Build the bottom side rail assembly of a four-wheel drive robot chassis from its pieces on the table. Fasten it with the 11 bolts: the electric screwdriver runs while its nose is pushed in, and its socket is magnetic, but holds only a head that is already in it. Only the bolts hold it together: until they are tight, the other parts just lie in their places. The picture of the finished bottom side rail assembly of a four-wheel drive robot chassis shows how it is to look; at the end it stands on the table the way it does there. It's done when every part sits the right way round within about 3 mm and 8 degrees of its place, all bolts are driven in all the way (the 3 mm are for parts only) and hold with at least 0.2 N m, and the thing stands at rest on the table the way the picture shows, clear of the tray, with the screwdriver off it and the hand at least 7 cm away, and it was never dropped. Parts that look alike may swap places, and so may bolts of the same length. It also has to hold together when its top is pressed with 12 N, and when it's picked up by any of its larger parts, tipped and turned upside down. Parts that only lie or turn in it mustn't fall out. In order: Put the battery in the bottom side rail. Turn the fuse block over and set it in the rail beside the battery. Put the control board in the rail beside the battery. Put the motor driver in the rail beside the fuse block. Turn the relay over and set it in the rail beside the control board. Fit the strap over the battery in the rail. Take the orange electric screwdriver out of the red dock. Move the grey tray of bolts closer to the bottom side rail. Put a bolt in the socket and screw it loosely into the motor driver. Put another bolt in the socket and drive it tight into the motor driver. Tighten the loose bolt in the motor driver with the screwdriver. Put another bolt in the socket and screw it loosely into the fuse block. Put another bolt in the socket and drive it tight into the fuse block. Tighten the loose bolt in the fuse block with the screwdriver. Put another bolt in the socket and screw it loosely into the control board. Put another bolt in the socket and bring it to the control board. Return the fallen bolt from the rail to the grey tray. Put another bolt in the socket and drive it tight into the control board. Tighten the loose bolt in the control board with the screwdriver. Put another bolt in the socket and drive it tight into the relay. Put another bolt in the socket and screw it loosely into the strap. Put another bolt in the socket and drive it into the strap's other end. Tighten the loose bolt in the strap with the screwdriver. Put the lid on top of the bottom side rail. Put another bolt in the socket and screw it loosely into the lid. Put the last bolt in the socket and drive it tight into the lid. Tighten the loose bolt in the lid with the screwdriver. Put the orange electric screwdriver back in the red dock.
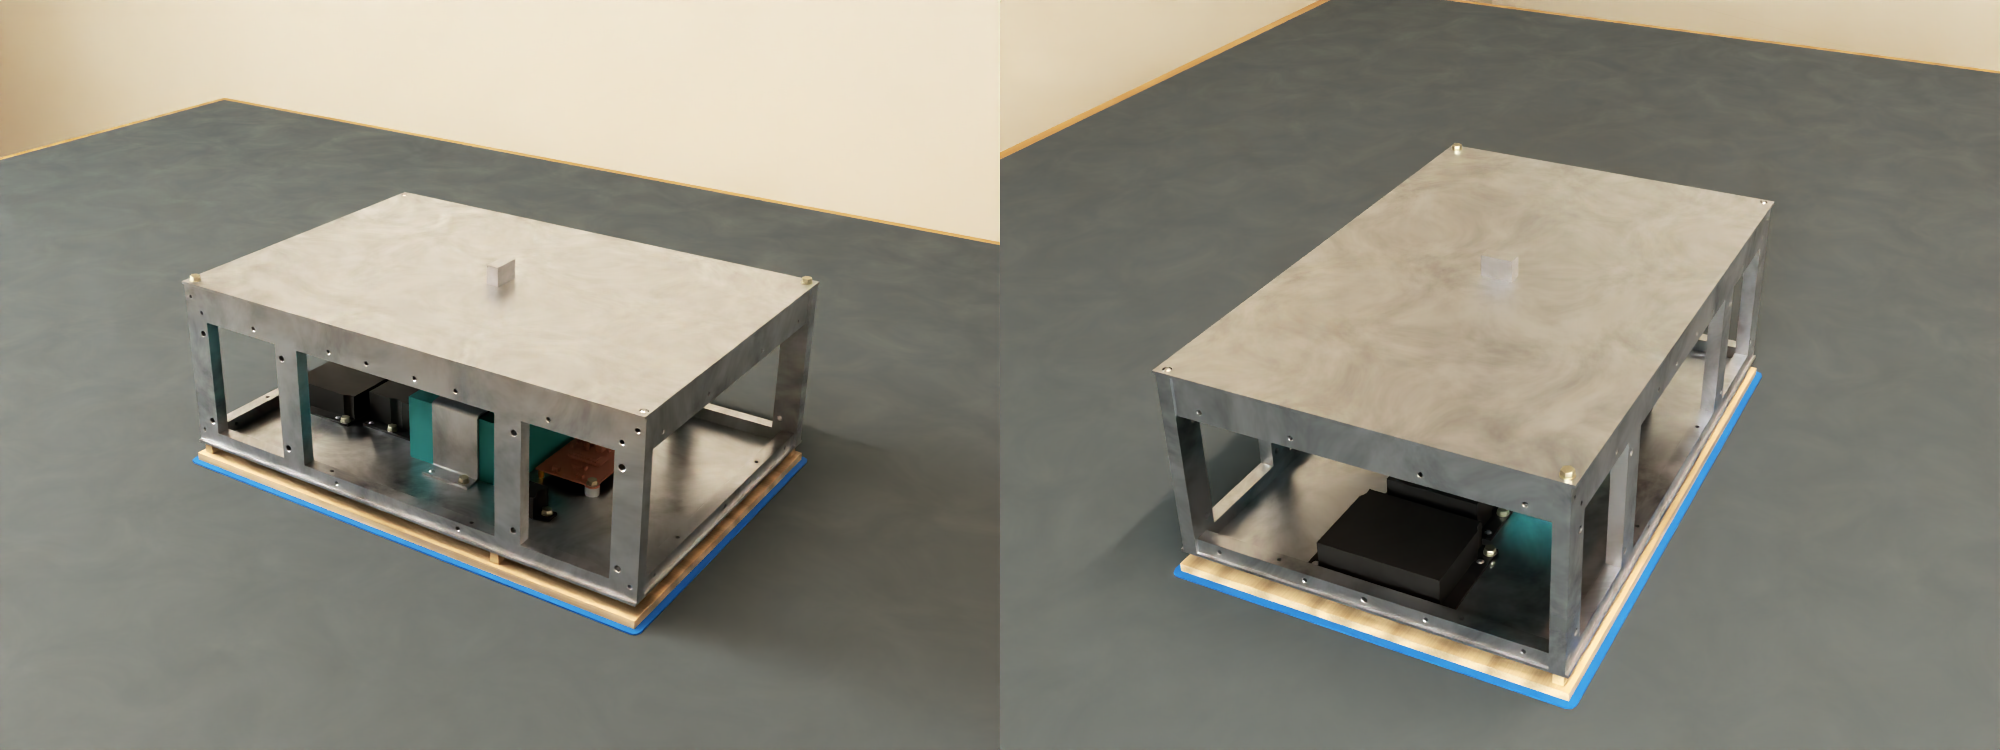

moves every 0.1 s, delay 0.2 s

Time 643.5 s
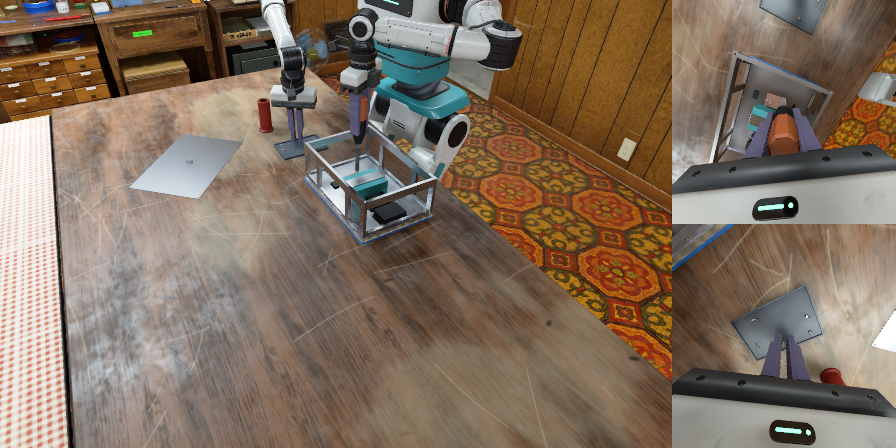C540 R467685574502600507401501512010e450593639 L513649526499600500552500586034e586588507

R501502500 L502498499
L501498499
R500502500 L500499500
hold
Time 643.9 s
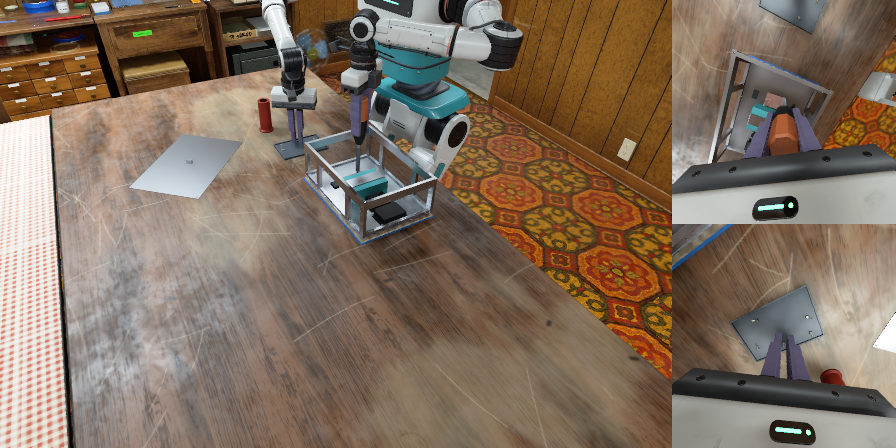C540 R467686574502600507401501512010e450594639 L513649526499600500552500586034e587588507

R500502501 L499499500
hold
R500502501 L501498500
hold
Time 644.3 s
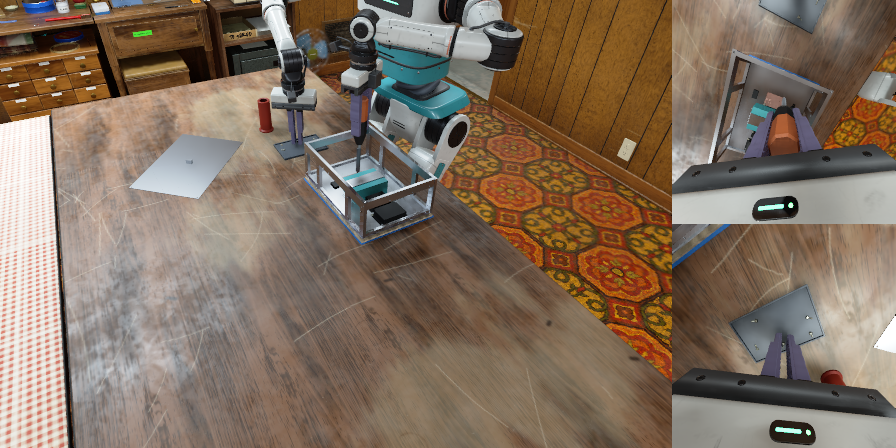C540 R467686574502600507401501512010e450594639 L513650526499600500552500586034e587588507

R500502500
L500500501
hold
L500500500
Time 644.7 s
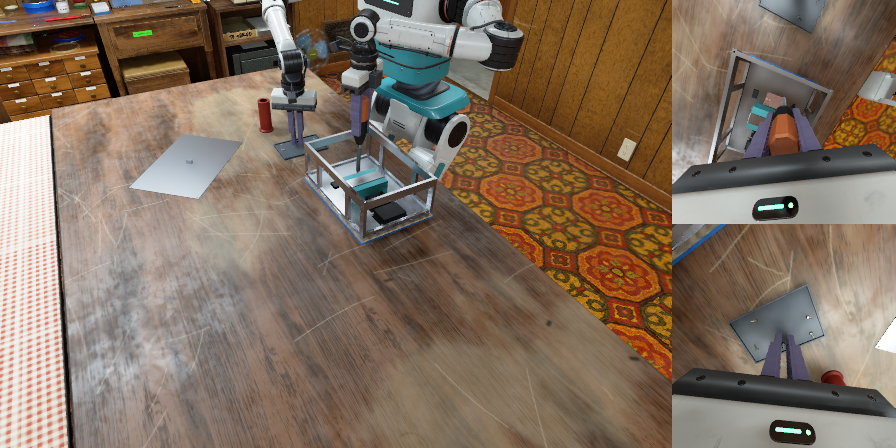C540 R467687574502600507401501512010e450595639 L513649526499600500552500586034e587588507

L501500499500500499500
hold
hold
hold
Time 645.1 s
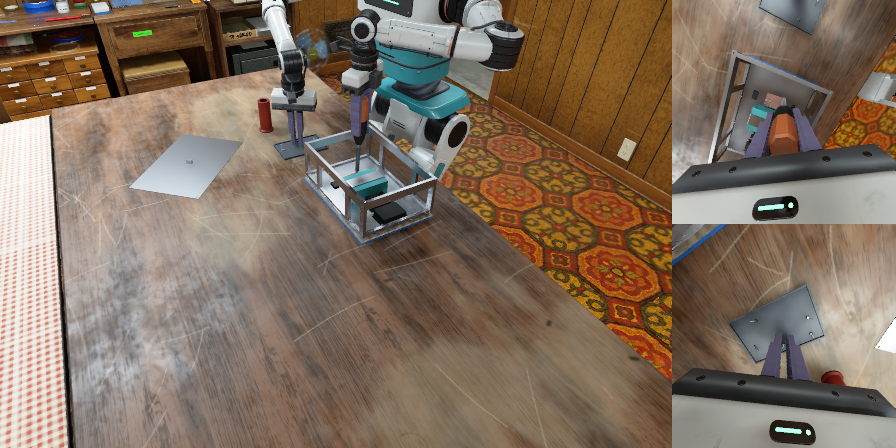C540 R467687574502600507401501512010e450595639 L513650526499600501552500586034e587588507

hold
hold
hold
hold
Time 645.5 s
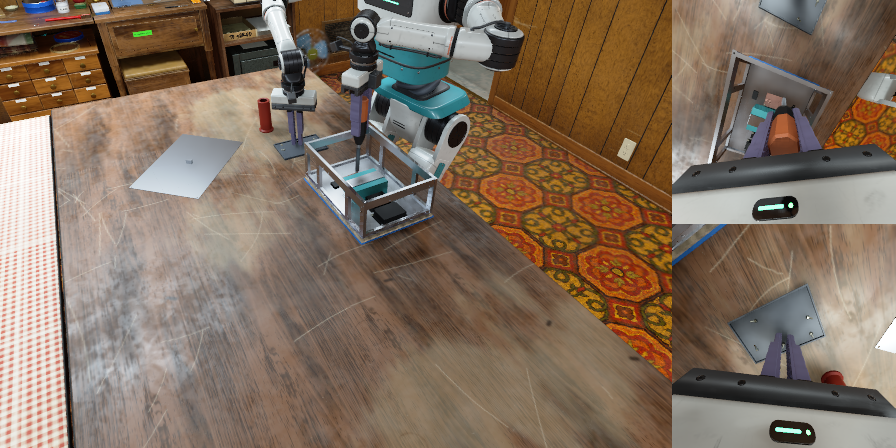C540 R467687574502600507401501512010e450595639 L513650526499600501552500586034e587588507

hold
hold
hold
hold
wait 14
